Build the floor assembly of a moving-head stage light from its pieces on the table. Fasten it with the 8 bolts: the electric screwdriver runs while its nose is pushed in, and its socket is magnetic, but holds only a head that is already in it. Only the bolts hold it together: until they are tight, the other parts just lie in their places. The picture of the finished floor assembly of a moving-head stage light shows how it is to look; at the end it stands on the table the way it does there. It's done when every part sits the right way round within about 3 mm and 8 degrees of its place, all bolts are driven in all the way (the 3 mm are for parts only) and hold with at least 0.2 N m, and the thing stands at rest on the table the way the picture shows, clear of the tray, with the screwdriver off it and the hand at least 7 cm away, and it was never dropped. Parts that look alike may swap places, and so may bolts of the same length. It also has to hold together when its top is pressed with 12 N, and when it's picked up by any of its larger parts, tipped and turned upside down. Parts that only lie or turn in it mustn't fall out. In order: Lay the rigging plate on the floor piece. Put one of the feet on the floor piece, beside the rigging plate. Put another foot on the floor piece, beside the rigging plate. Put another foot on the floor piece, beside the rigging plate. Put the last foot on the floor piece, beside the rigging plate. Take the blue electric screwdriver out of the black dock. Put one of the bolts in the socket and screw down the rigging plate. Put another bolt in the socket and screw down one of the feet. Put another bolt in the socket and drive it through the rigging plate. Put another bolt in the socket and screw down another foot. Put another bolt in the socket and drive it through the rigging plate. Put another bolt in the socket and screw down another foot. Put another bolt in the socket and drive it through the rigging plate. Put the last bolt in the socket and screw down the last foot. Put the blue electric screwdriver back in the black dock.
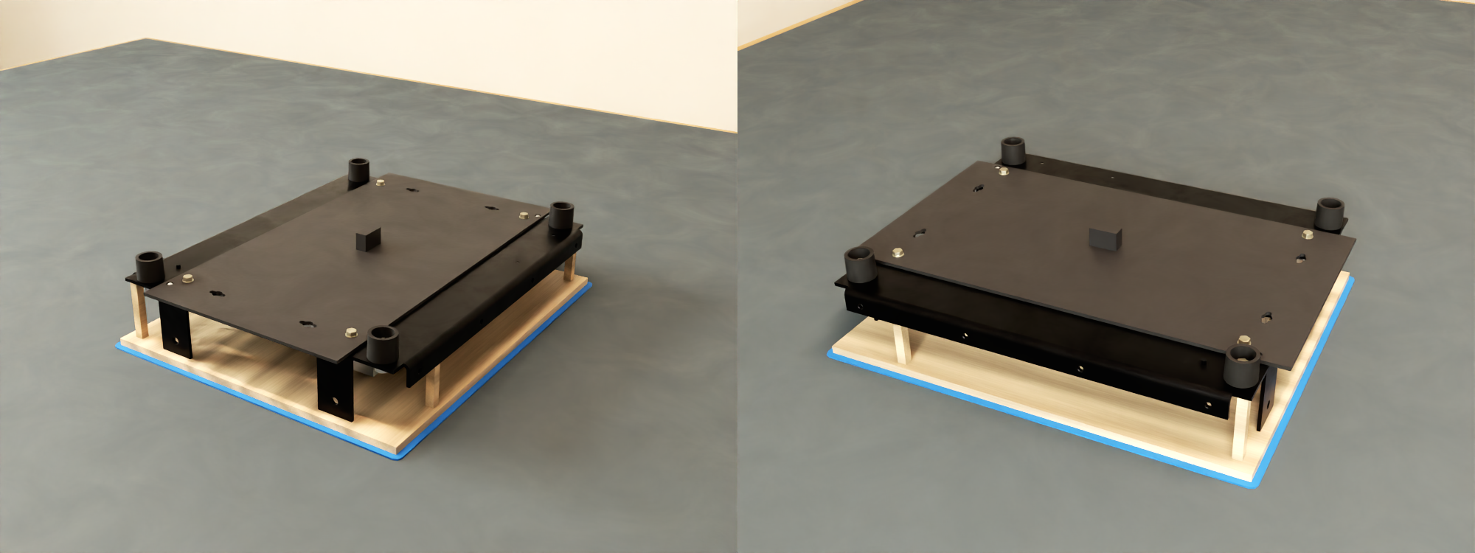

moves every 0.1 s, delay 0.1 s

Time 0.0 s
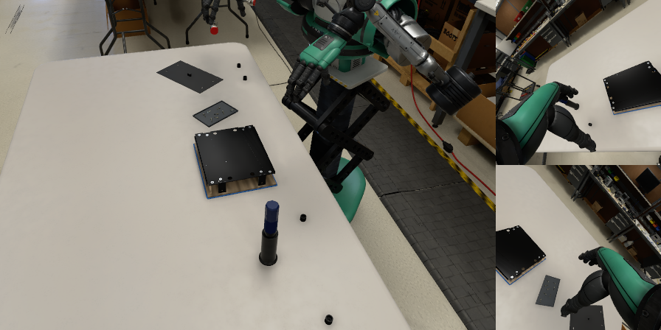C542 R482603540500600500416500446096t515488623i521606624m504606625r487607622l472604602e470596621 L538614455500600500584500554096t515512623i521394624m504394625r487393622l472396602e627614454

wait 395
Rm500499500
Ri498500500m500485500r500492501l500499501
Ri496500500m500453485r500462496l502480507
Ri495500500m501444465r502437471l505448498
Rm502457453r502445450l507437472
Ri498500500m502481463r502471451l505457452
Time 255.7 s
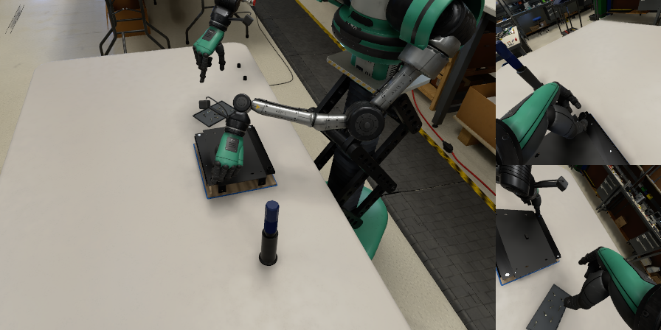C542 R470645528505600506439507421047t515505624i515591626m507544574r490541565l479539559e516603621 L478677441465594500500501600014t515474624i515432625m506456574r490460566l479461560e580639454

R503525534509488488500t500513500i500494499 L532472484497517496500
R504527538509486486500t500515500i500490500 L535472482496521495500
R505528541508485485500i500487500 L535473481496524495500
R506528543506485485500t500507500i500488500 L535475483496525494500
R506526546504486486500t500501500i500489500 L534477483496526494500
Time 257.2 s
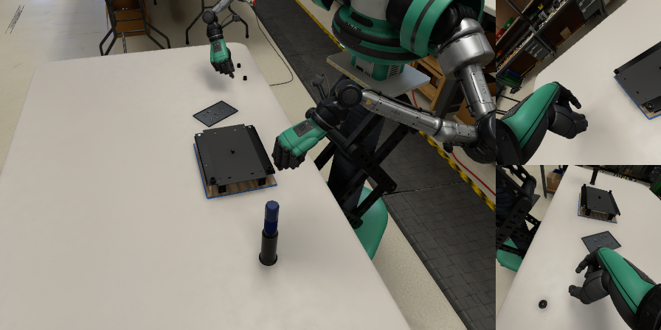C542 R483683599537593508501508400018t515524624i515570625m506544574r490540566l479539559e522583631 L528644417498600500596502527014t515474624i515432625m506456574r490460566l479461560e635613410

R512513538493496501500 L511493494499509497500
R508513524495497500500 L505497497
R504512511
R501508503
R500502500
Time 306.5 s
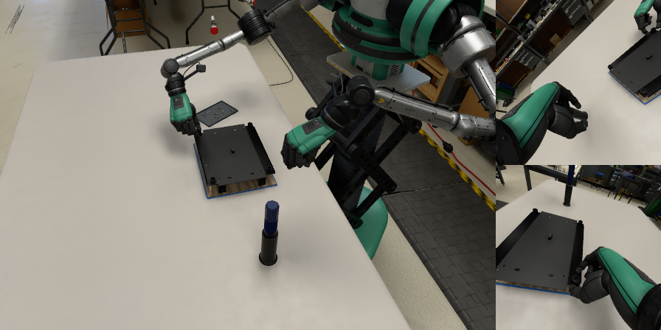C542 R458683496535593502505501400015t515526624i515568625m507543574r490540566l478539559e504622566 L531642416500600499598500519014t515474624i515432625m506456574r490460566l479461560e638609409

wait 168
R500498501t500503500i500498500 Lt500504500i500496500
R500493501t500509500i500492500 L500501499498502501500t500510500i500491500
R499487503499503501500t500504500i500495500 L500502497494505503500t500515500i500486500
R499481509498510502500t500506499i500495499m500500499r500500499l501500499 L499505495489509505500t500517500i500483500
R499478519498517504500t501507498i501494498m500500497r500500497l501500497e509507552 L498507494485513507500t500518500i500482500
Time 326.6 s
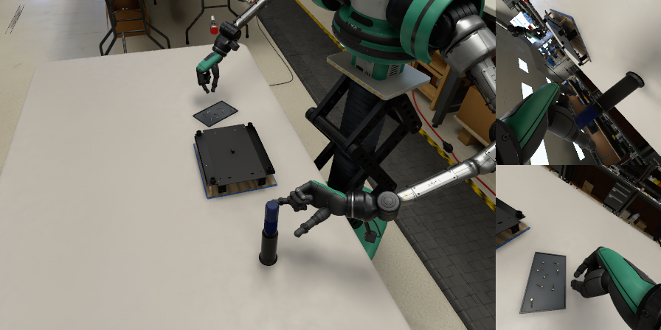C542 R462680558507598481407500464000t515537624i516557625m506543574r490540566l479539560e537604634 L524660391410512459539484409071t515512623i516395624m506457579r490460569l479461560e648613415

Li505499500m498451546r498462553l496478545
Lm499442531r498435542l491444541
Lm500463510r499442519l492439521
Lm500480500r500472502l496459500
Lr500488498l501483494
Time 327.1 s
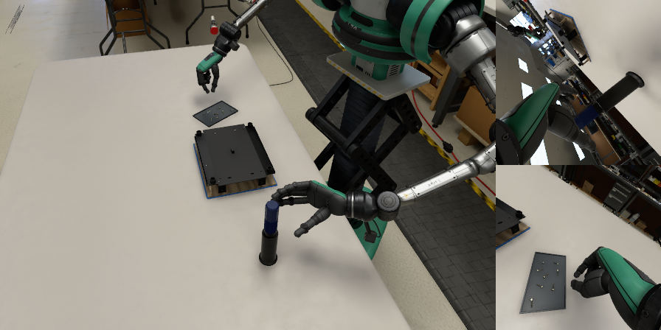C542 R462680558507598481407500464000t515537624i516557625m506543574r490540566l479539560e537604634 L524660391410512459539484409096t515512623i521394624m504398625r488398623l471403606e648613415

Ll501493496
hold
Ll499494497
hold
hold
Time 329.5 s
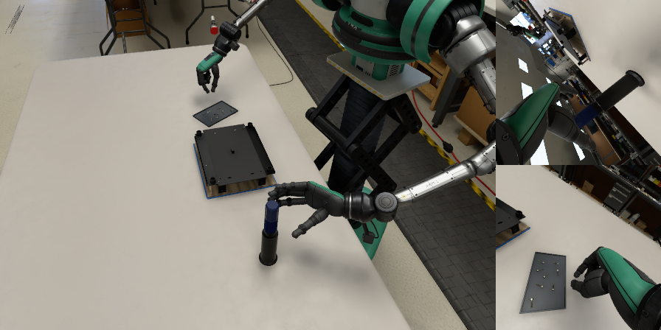C542 R463679558507598481407500464000t515537624i516557625m506543574r490540566l479539560e537604634 L520661389410512459539483409096t515512623i521394624m504394625r488393622l472396602e645615415

L476503487
L471504485
L470504484
L471504486
L477503489
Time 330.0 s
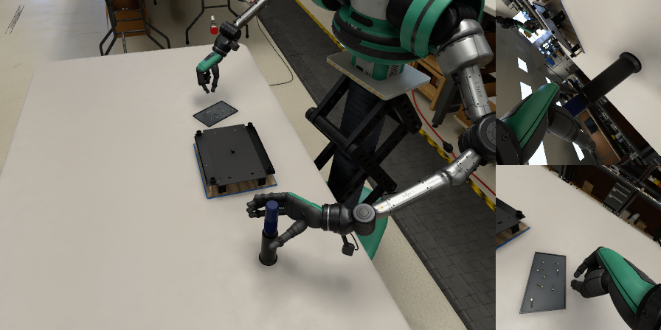C542 R462680558507598481407500464000t515537624i516557625m506543574r490540566l479539560e537604634 L506663381409512459539484409096t515512623i521394624m504394625r488393622l472396602e629621414

L483502493
L489501495
L493500496
L496500498
hold
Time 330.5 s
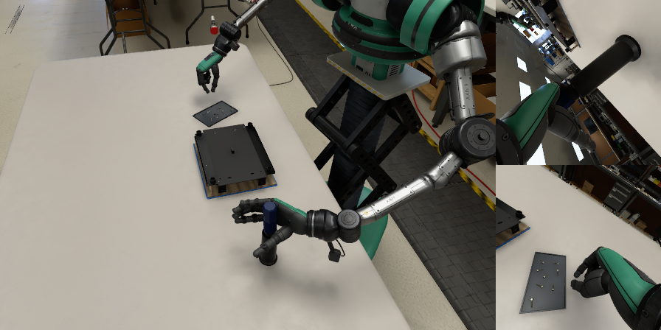C542 R463679558507598481407500464000t515537624i516557625m506543574r490540566l479539560e537604634 L502664379410513459539484409096t515512623i521394624m504394625r488393622l472396602e623622414

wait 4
Li500503501
Lt502494502i501514504m500504501r500501500
Lt509472504i500547497m501526497r500517502l501505503
Lt516445496i499564470m501560472r501551490l503532507
Lt514438485i499549443m501559449r502567459l506562490
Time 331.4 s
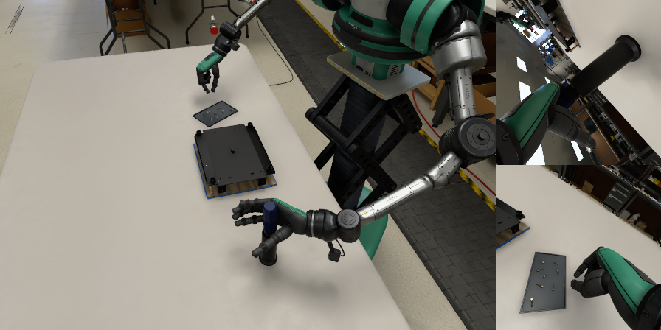C542 R463679558507598481407500464000t515537624i516557625m506543574r490540566l479539560e537604634 L502664379410513459539484409064t520497627i521425627m504410624r488403623l472398604e623622414

Lt510453481i499520445m500536447r502550437l506562458
Lt504473482i500500469m500510468r502520448l509533446
Lt502488490i500498489m501501485l502505463
Lt503495494i500498492m501499490r500498489l499499486
Lt501497496i500497492m501498491r500497490l500498490
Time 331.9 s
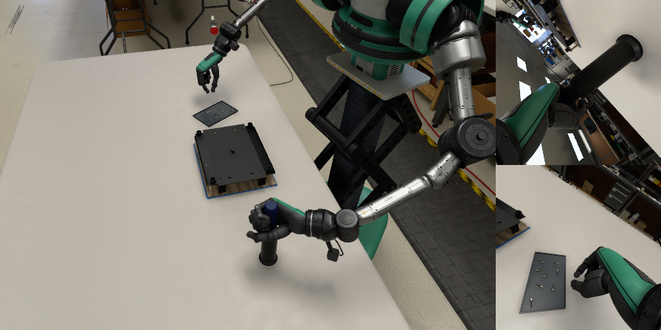C542 R462680558507598481407500464000t515537624i516557625m506543574r490540566l479539560e537604634 L501664380410513459539484409000t533439606i520461570m505461572r490465567l479466566e622623414

Lt500497497i501496492m500498491r499495491l499497488
L502499497499500500500t500497497i501496491m500497491r499495490l499496488
Rt500496501i499505502 Lt500497498i501495491m500496490r499494489l499495487
Rt499484503i498519503 Li501495490r500494489
Rt500472502i498529502 Li501494490m500496489r500493488l499494486
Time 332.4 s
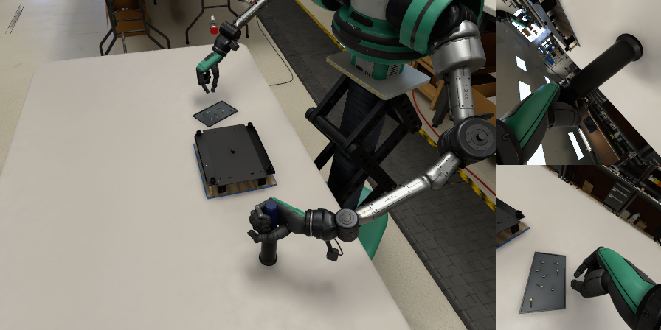C542 R462680558508598481407500464006t515533626i515563627m506543574r490540566l479539560e537604634 L501664380410512458540484410000t535437603i520462569m505462570r490465566l479466564e622623414

Rt500461499i498539497 Lm501495489r500493487l499493486
Rt502470498i500529497 Li500494490m501495488r500492487l499493485
Rt501479497i501516497 Lm501494488r499492487
Rt500488497i502508498 Li500494490r499491486l499493485
Ri501505499 Li501494490m500493488
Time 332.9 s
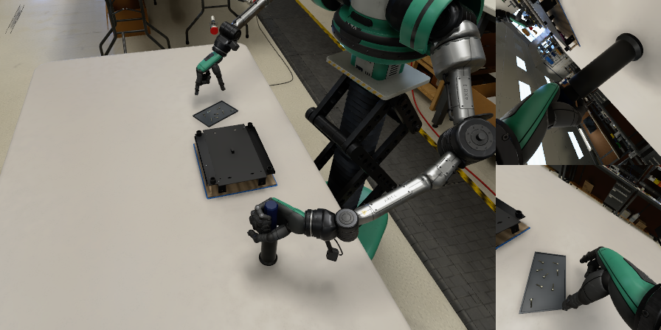C542 R462680558508598481407500464064t516493625i514601625m506543574r490540566l479539560e537604634 L501664380410512458540484410000t535437603i520462568m506463569r490466565l479467563e622623414

Lm500492488
Li501494490r500491486l499493485
Lm500492488
Lr500491485
Ll500493484
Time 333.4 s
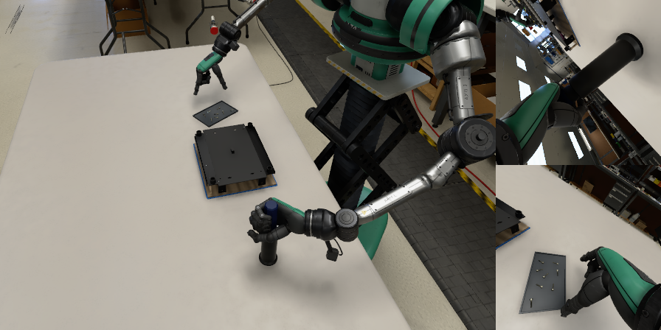C542 R462680558508598481407500464071t515488623i515604624m506543574r490540566l479539560e537604634 L501664380410512458540484410000t535437603i520462568m505463568r491466564l479468562e622623414

Lm500492488
hold
Lm500492488
Li500493490
Ll499493484
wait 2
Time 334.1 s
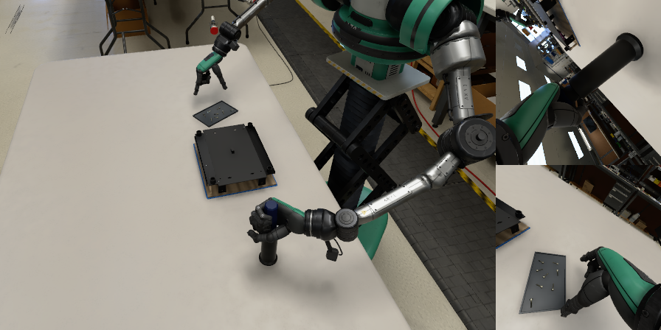C542 R462680558508598481407500464071t515488623i515604624m506543574r490540566l479539560e537604634 L501664380410512458540484410000t535437603i520462567m506463568r490467564l479469561e622623414

hold
hold
Ll500492485
hold
Li501493491
hold
hold
Ll500492485
Lm501492488
hold
hold
hold
hold
Lm500492489r499491486
hold
hold
hold
Ll500493485
hold
Lm500491489l499493486
hold
hold
hold
Li501492492
hold
hold
hold
hold
hold
Lr500490486
hold
hold
Li500493491
hold
hold
hold
hold
hold
hold
hold
Li501493491
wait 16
Li501493492m500491489r499491486
hold
hold
Rt500501500i500499500
R501500499500503500500t500506501i500493501 L502496497
R501502499500506500500t500512501i500488501 L502492497
R503505498500511501500t500514501i500491500 L502483498
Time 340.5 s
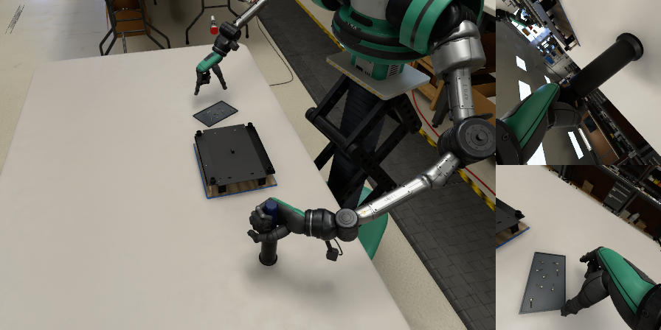C542 R462680558507598481406500466064t515491624i515597626m506543574r490540566l479539560e538606634 L501663379410512458540484410000t535437603i520462567m505463568r490467564l478469561e623622414

R504507497500517501500t500513496 L502474499
R505510496500524501500t500512489i500494491 L501463500
R505511495500528501500t501513483i500490485 L500455500
R505513495500530501500t501510486i501489483 L499449500
R505514495500530501500t501511492i501490489 L499446501501501499500
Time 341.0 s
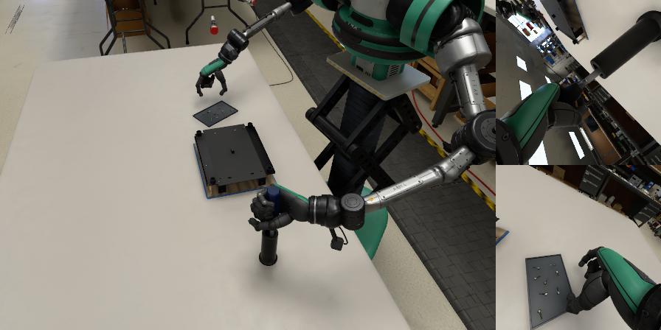C542 R464685556497598480400499509032t517515609i516580612m506543574r490540566l479539560e550627625 L501644379410512458539483410000t535437603i520462567m505463568r490467564l478469561e628612408

R505515495501527501500t500510497i501490496 L498443501502502499500
R504516497501524501500t501511499i501490499e510527471 L497444502503503499500l500492487
R503516498501517501500t501509500i502488500 L488456513504503499500i500492492r500490486
R501514499500509501500t501506500i502488500 L477473528505504499500
R500510500i500495500 L470490540505504499500
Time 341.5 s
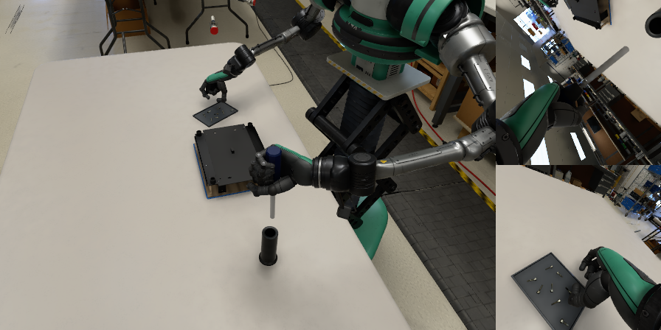C542 R466692555488598483410497543012t517528607i518566608m506543574r490540566l479539560e555640612 L497622383409515462536487408000t535436603i520462568m505463568r491467564l479469561e627602404

Rt500505500i500495500 L469499544505504499500
Rt500506500 L469504545505504499500l499493486
Rt500497499i501496499r500500499l500500499 L470505545506505500500
Rt500498498i501494498m500500497r500500497l500500497 L471505546506505500500
Rt500499498 L472503547506505499500
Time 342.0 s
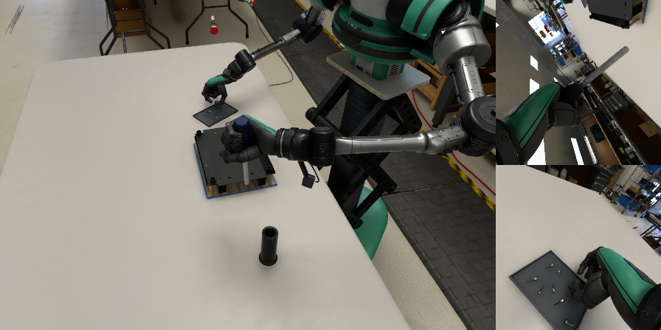C542 R465694555488598483410497544004t518532606i518559608m506543574r490540566l479539559e555640612 L481622405406518471528496404000t535436603i520462568m505463568r491467564l478469561e613606405

Rm500500497r500500497l500500497 L473501548505506499500i501493492
Ri500499499m500500497r500500497l500500497 L475499548505506500500
Rt500502500m500500497r500500497 L476497548504506500500
Rm500500497r500500497l500501498 L478495549503506500500
Rm500500497r500501498l500501498 L479494551503506501500
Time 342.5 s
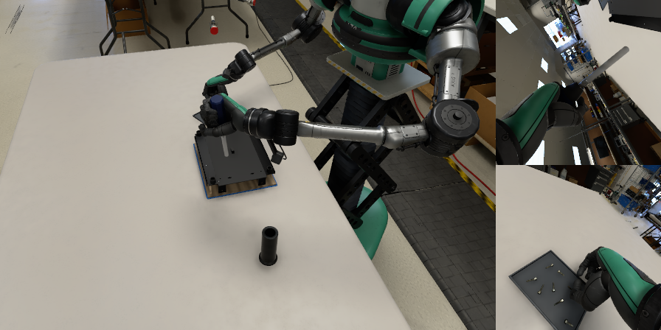C542 R465694555488598483410497544000t518534605i519554606m506543568r490540560l479539555e555640612 L465622433403520484518504402000t535436603i520462568m505463568r491467564l478469561e598608409

Rt500502501i499504502m500500503r500500504l500500503 L480495553502506501500r499490487
Rr500500504l500499503 L479495553501506501500
Rr500499504 L479493552500506501500
Rm500500502r500500502l500500502 L481493553499506501500
Rm500500502r500500502 L483492552498506501500
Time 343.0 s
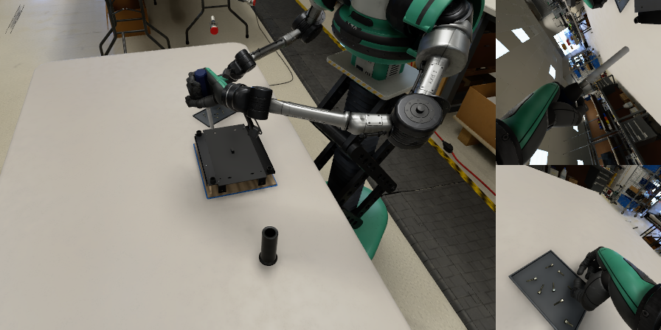C542 R465694555488598483410497544000t518536606i518558608m506543571r490539564l479539557e555640612 L454619461402517494507506400000t535436603i520462568m505463568r491467564l478469561e583608416

Rm500500502l500500502 L484491553497506501500
Rm500500502r500501502l500500502 L484491553496505501500
Rm500501502 L485490555495505501500
L486489555495505501500l500492487
L487487555495505501500i501493491
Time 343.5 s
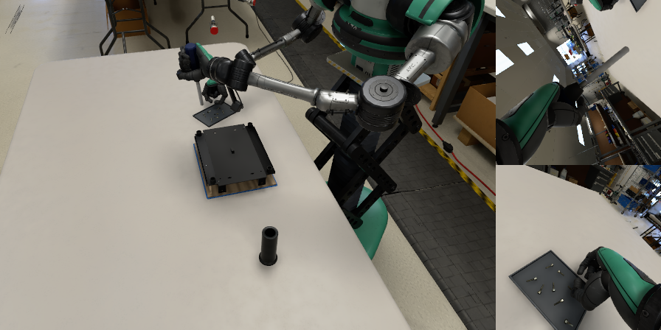C542 R465694555488598483410497544000t518536606i518558608m506543574r490540566l478539560e555640612 L446615486401515502498499400000t535436603i520462568m505463568r491467563l478469561e567600426

L488485554495505501500
L491483554494505501500
L494481554494505501500
L496480550494505501500
L498482544495504501500m500491490
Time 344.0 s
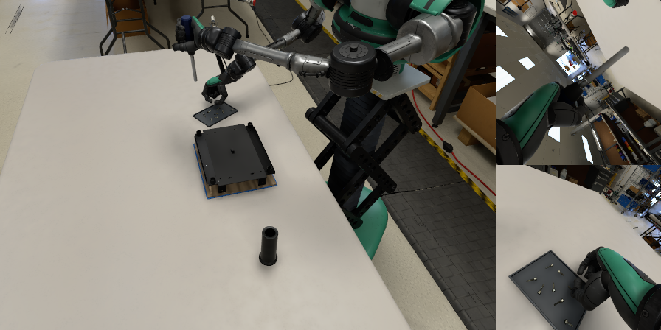C542 R465694555488598483410497544000t518536606i518558608m506544574r490541566l478539560e555640612 L441607515401512509490489401000t535436603i520462568m505463568r491467563l478469561e553586441

L500486533496503500500
L501489522497502500500
L501493511
L500497504
hold
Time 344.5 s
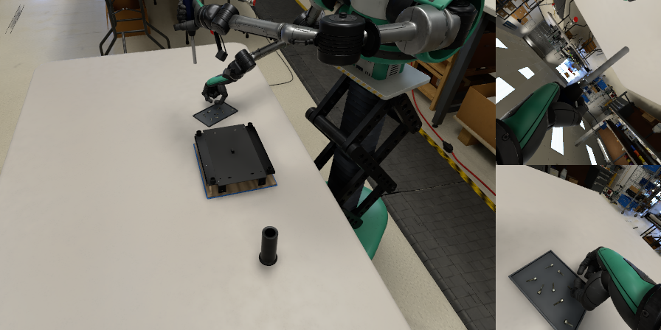C542 R465694555488598483410497544000t518536606i518558608m506544574r490541566l478539560e555640612 L440602528401512512486483402000t535436603i520462568m505463568r491467563l478469561e550579448

R500500500
L501499500500500499500
hold
hold
hold
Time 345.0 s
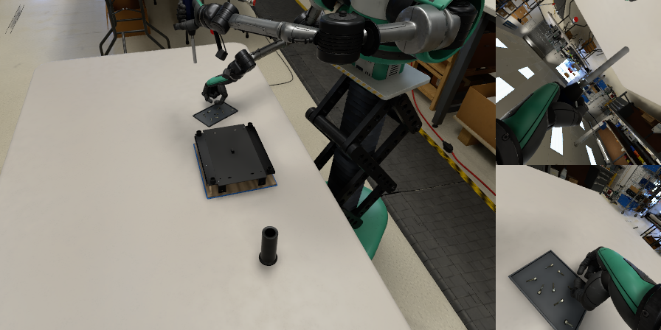C542 R465694555488598483410497544000t518536606i518558608m506544574r490541566l478539560e555640612 L440602528401512512486483402000t535436603i520462568m505463568r491467563l478469561e550579449

hold
hold
hold
hold
hold
hold
Ll499492487
hold
Lr499490488
hold
hold
hold
hold
hold
hold
hold
Ll500492487
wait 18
Li501492492
hold
hold
hold
hold
hold
hold
hold
Ll500492488
hold
Li501493491
hold
hold
hold
Lm500491489
hold
hold
Li500493491l499492487
hold
hold
hold
hold
Li501493491
hold
hold
hold
hold
hold
hold
hold
hold
Lr499490489l500492487
hold
hold
hold
hold
Lr499490488
hold
hold
Li501493491
hold
hold
hold
hold
hold
hold
Lm501491489
hold
hold
hold
hold
hold
Lm500491489r499490487
hold
hold
hold
hold
Lm499491489
hold
hold
hold
hold
hold
hold
Lm500491490
hold
hold
hold
hold
hold
Lm501491489
Lr499490488
hold
hold
hold
Ll499493486
hold
Lm500491490
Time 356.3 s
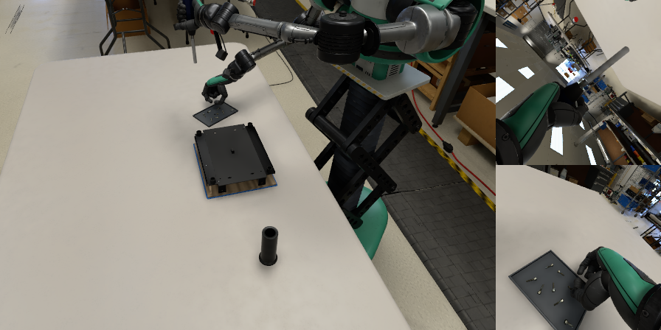C542 R465694555488598483410497544000t518536606i518558608m506544574r490541566l478539560e555640612 L440602528401512512486483402000t535436603i520462568m506463568r491467563l478469561e550579449

hold
Ll500492487
hold
hold
hold
Lm499491490
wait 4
Lm500491490
hold
R499500497
R497502493
R494506488500501500500
R492509483
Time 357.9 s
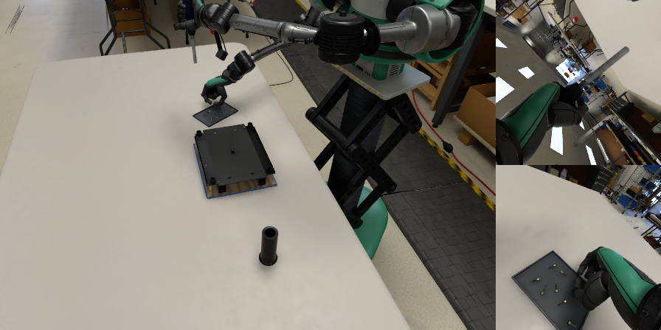C542 R464696551488598483411497545000t518536606i518558608m506544574r490541566l478539560e554642609 L440602528401512512486483402000t535436603i520462568m505463568r491467563l478469561e550579449

R493511485
R497511492
R500508498 Lm501491490
hold
R501504500
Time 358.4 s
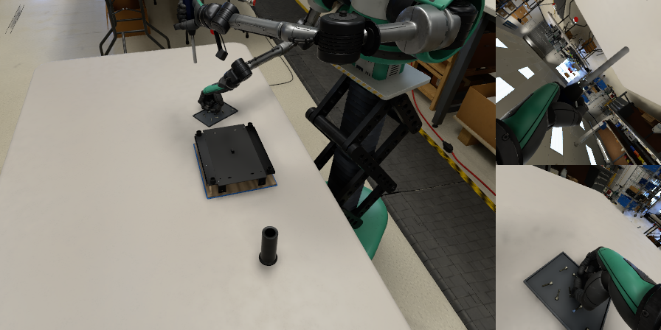C542 R462699548487598483411496545000t518536606i518558607m506544574r490541566l478539560e552644605 L440602528401512512486483402000t535436603i520462568m506463568r491467563l478469561e550579449

hold
hold
Ri500501502 Lm500491490
hold
Rt500503500i500498501
Rt500504500i500496501 Ll500492488
